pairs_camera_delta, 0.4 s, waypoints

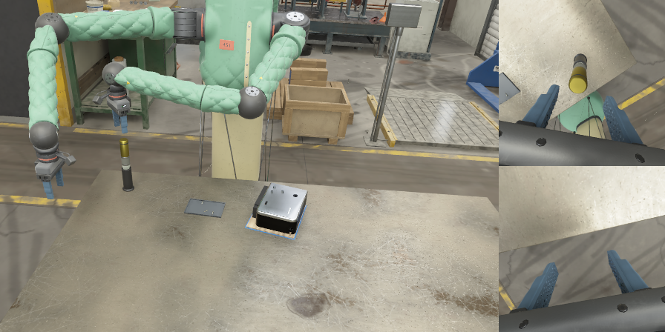R -668 79 1492, -6 86 51, -5 51 -86, 70. L -498 -153 1676, -5 86 51, -60 -44 67, 62. Base. Camera 1041, 5 -86 -51

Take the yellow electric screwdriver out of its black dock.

R: position x=+0 y=+0 z=+0 | L: position x=+2 y=+18 z=+9 rotation rx=+0.0 ry=-0.1 rz=+0.2
